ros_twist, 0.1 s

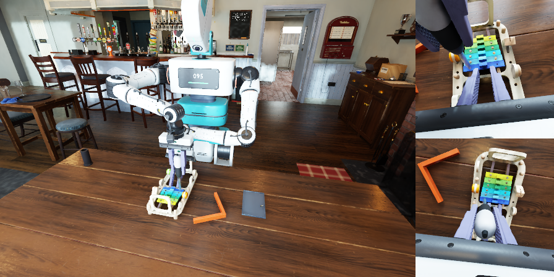R 444 -15 144, -1 0 -100, -1 -100 0, 34. L 420 -49 44, 65 -1 -76, -2 -100 0, 25. Base. Camera 1101 245 644, -88 -18 -45, -20 98 1

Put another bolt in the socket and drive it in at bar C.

right_twist: {linear: {x: 0.000, y: -0.005, z: -0.013}, angular: {x: 0.00, y: 0.00, z: 0.00}}
right_gripper: {position: 0.024}
left_twist: {linear: {x: 0.000, y: 0.000, z: 0.000}, angular: {x: 0.00, y: 0.00, z: 0.00}}
left_gripper: {position: 0.025}
cmd_vel: {linear: {x: 0.000, y: 0.000}, angular: {z: 0.00}}
